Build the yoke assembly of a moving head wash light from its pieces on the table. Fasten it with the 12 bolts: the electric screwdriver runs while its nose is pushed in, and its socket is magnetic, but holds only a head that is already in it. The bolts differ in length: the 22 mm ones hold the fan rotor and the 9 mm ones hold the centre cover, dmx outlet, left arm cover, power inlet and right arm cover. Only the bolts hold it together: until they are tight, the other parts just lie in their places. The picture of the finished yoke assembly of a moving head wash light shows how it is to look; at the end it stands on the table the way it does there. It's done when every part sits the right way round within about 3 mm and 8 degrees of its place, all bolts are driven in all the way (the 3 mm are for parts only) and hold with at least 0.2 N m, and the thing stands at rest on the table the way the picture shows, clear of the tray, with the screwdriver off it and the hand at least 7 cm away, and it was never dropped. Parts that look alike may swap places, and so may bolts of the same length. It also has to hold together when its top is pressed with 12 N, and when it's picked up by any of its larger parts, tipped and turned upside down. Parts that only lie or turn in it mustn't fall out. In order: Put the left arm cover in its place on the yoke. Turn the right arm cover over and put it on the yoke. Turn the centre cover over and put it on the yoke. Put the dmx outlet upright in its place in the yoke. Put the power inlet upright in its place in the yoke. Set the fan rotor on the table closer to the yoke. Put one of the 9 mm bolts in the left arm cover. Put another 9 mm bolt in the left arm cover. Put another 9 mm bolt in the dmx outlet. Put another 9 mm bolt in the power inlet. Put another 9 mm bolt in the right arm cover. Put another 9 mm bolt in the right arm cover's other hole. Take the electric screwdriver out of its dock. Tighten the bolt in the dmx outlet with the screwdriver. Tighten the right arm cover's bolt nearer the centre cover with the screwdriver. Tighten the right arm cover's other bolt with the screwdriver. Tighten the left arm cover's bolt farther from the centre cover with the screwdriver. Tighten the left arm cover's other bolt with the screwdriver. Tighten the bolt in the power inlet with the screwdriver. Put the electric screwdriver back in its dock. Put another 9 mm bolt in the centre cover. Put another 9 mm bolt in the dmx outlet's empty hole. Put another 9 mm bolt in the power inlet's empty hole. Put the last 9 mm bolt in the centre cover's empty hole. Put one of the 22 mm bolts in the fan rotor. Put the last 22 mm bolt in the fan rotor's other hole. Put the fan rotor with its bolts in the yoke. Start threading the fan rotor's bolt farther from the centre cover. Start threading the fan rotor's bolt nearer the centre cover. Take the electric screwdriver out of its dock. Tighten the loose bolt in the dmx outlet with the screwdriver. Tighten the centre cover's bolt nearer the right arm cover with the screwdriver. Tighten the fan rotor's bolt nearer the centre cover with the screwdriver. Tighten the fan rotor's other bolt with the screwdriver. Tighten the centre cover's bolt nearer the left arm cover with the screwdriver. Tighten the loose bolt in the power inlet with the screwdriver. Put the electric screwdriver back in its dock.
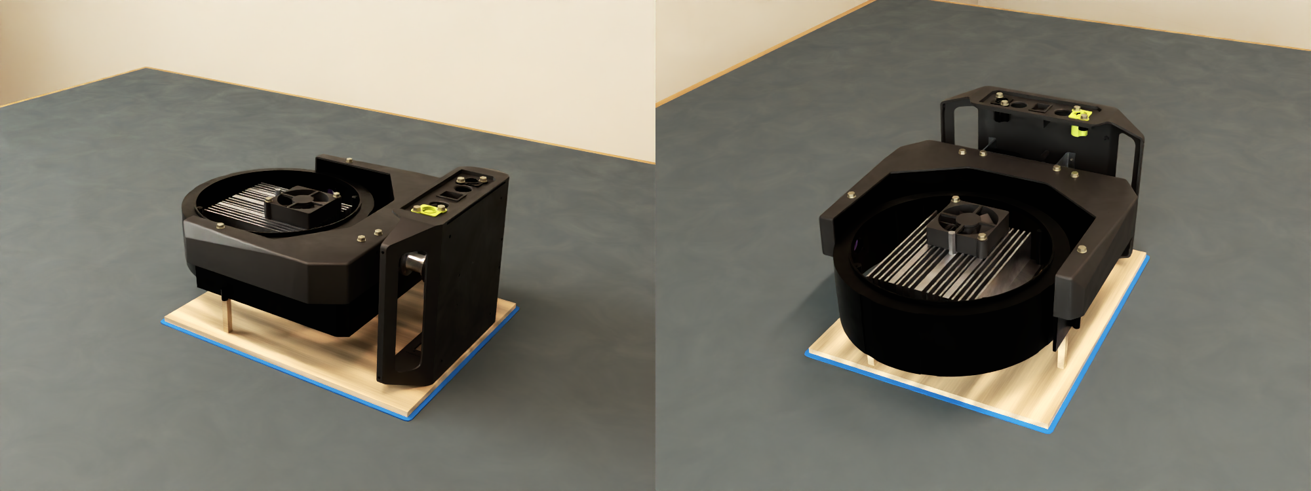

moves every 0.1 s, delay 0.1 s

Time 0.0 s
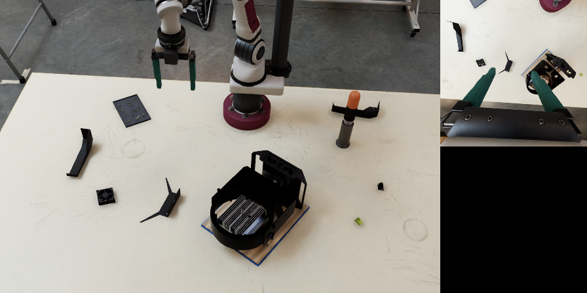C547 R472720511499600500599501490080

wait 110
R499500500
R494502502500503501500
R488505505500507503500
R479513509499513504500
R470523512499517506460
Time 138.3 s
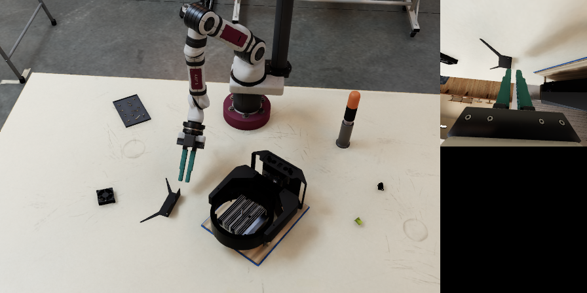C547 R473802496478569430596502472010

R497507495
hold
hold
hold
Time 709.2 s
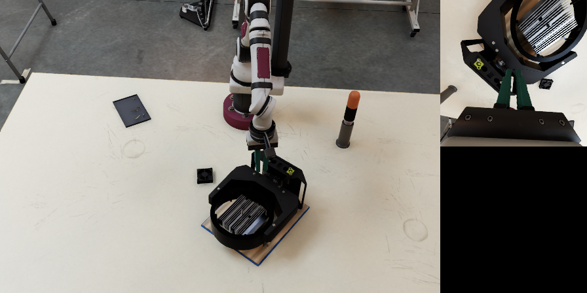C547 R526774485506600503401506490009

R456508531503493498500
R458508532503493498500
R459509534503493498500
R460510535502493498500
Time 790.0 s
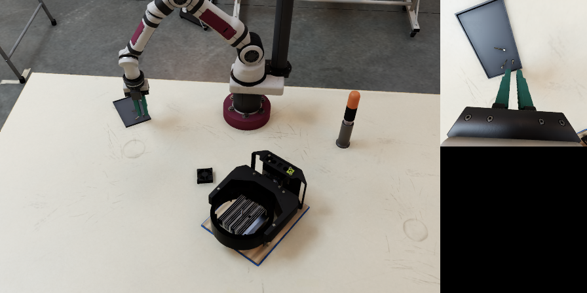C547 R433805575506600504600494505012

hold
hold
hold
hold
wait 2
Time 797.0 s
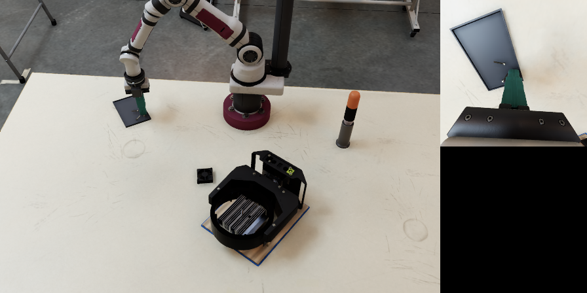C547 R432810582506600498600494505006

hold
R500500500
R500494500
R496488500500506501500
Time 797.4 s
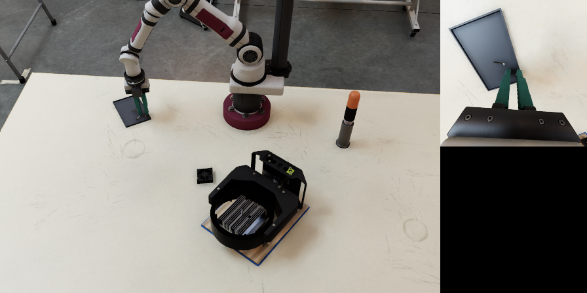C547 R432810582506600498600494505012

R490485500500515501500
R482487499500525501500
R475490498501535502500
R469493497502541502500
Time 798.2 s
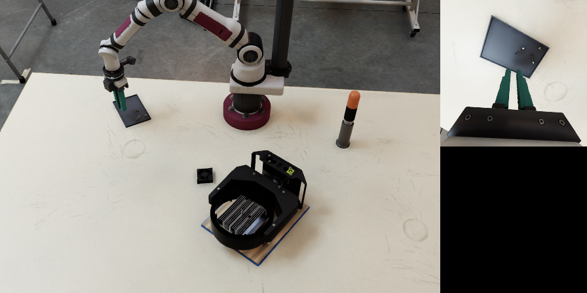C547 R412803579501600500567500426012

R483505500500524502500
R491506501499513501500
R496504501499505501500
hold
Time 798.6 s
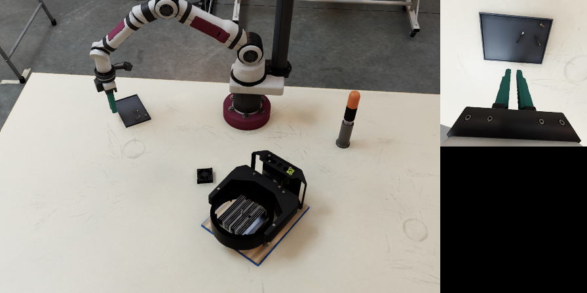C547 R405804578500600500541500409012

hold
hold
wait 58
R501499500500499500500
R505496499501493499500
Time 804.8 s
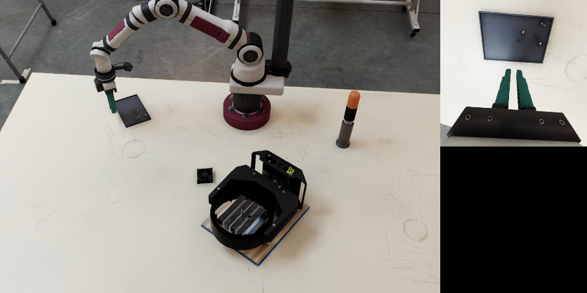C547 R405805578499600500541501409012

R511494497501485499500
R522497495501473498500
R531500494501462497500
R538501493501457496500
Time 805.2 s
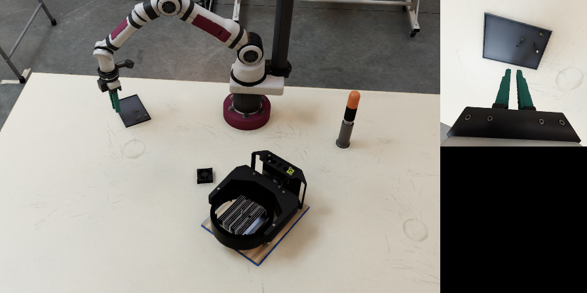C547 R409803578500600501555501417012

R541500493500456496500
R539500493500457496500
R534501494501460496500
R525504496501470497500
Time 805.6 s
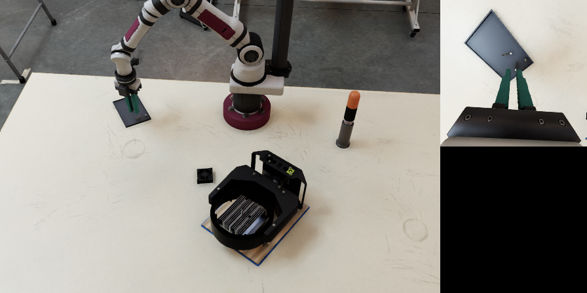C547 R427803575503600503596498472012

R516506498500481497500
R507504499500490498500
R502502499
R500501500
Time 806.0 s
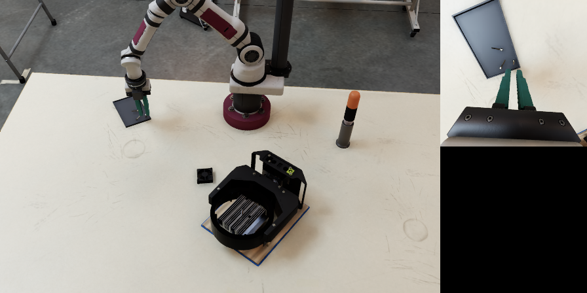C547 R434805575505600505600495503012

hold
hold
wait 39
R500501505
R500504511500499500500
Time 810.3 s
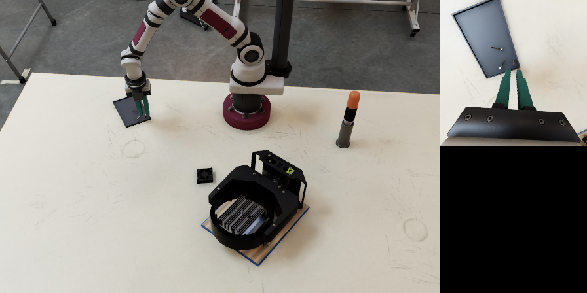C547 R434805575505600505600495504012

R499506514500498500500
R499508515500498500500
R499509511
R500509505
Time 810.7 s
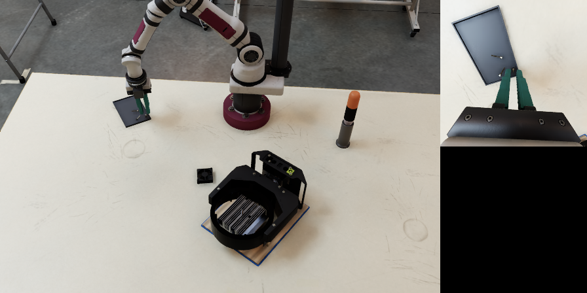C547 R434807580505600505600494506012

R500507501
R500505500
hold
R500501500
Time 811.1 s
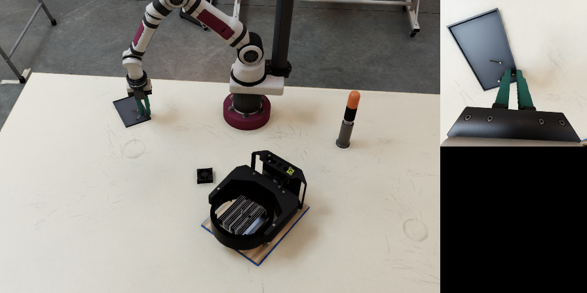C547 R434811581505600505600494506012

R500501500500500500488
hold
hold
hold
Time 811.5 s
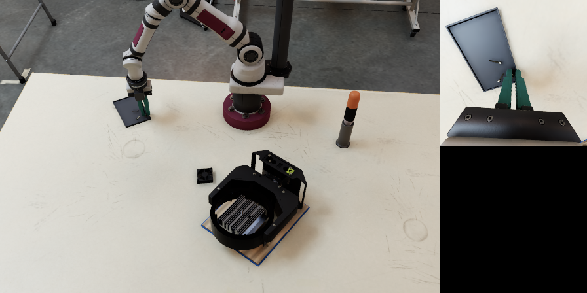C547 R434811581505600505600494506006

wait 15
R500494500
R501488499
R508487491503505495500
R517489480505511489500
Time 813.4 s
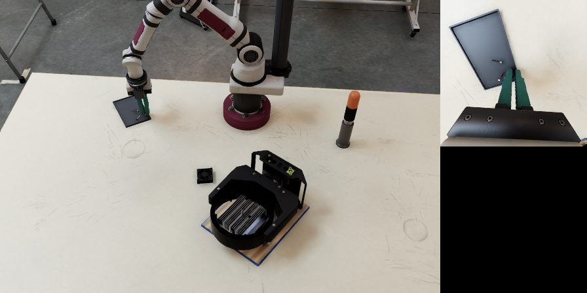C547 R434808581505600505600495506006

R525492472509517485500
R531495468512520482500
R534497466515522482500
R535497465517522483500
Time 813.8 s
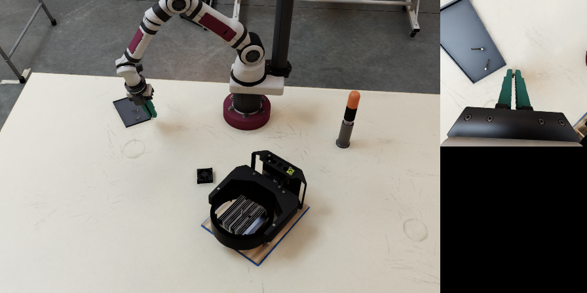C547 R443804570526595515596477483006

R536498465518523483500
R536499464519523483500
R537500463519522484500
R538500462518522484500
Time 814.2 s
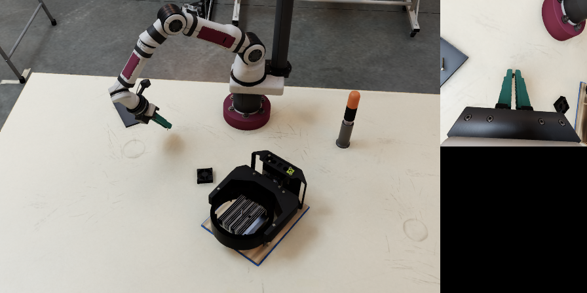C547 R457803555553580527577467446006

R538499460517522484500
R538499460517522483500
R537499459517523483500
R536497459517523483500
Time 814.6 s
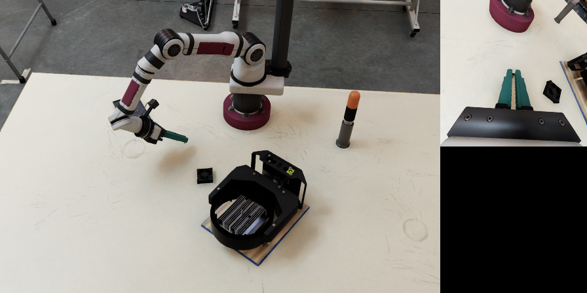C547 R473803539577559526550472418006

R534495459517522482500
R531495459518521482500
R526497464517518484500
R520501471514515486500
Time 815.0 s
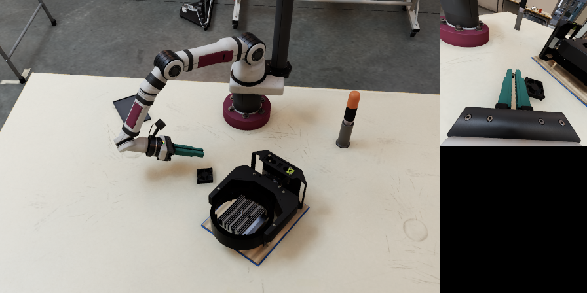C547 R486802522594533512517488402006

R512506482509510491500
R505509492
R501508498
hold
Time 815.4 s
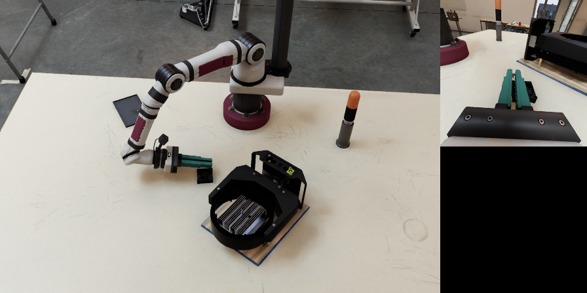C547 R492804513598519503502501400006

hold
hold
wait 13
R499502500
R499503500
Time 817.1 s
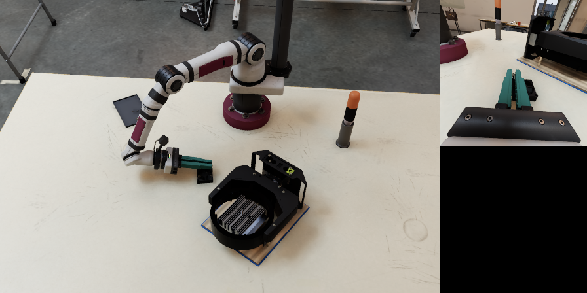C547 R492805513598519502502501400006

R500503500
R500502500
R499502500
hold
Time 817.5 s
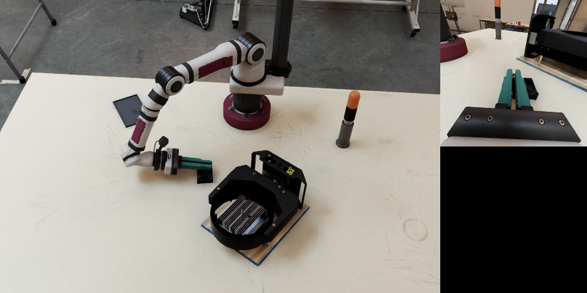C547 R492807513598519502502501400006

R500502500
hold
R501502500
R500502500
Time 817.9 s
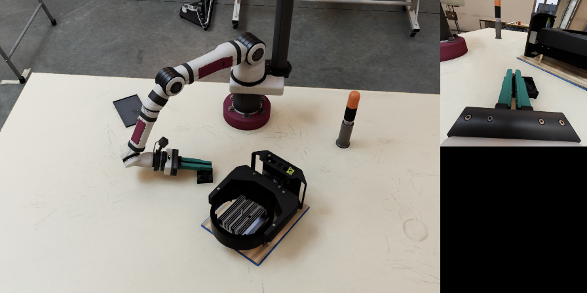C547 R491807513598519502502501400006

hold
R500501500
hold
hold
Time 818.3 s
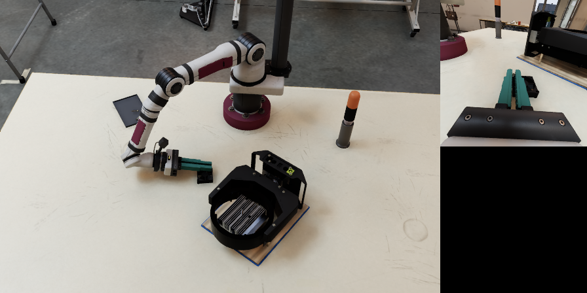C547 R491808513598519502502501400006

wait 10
R500500500500500500514
R500500500500500500506
hold
hold
